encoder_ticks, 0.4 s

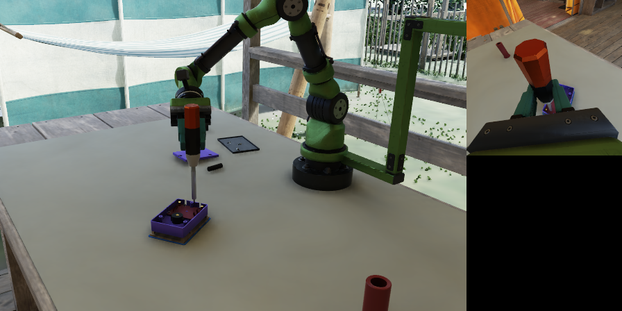R joints -7 24 -38 114 48 96 17, 425 9 193, 39 77 -50, 89 -45 0, 33. Camera 923 906 548, -53 -77 -35, -83 56 1
1970,2325,1617,3346,2595,3145,2246,33

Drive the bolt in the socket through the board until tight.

1968,2318,1617,3360,2596,3141,2240,0
